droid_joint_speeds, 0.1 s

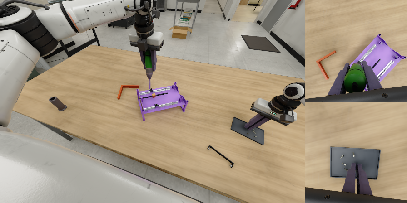R joints 71 46 -79 64 80 -82 -140, 556 -381 25, 0 0 -100, 38 93 0, 5. L joints 102 32 -91 76 -89 88 -141, 598 190 243, 21 -2 -98, -9 -100 0, 37. Torso joints 336. Base. Head 18 50. Camera 144 24 541, 61 20 -76, 32 -95 0

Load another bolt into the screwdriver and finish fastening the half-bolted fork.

[-0.04, -0.02, 0.00, -0.03, -0.01, 0.04, -0.03, 0.94, -0.03, 0.00, -0.01, 0.01, -0.02, -0.03, 0.01, 1.00, 0.000, 0.000, 0.000, 0.00, 0.00, 0.00]
